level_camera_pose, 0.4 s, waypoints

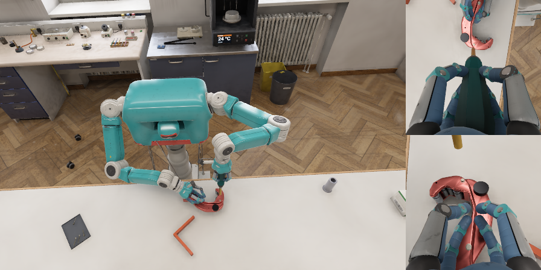R -45 1098 552, 79 57 -21, -57 58 -59, 13, tips 0 -15 123, 14 0 123, 0 11 122, -13 0 122. L 49 895 554, -1 100 -2, -71 1 71, 25, tips 0 20 122, 19 0 123, 0 -19 123, -20 0 123. Base. Camera 1930, -3 74 67, 100 4 0
R489774388579557479443558441013t500500500i500500500m500500500r500500500 L512724389499600498429501571025t500500500i500500500m500500500r500500500 B500500500

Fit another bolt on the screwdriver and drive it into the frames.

R472771384573566481435557449022t500497500i503500500m500506502r495500501 L514713397499600499413499550010t501482490i471496483m503528482r526496485
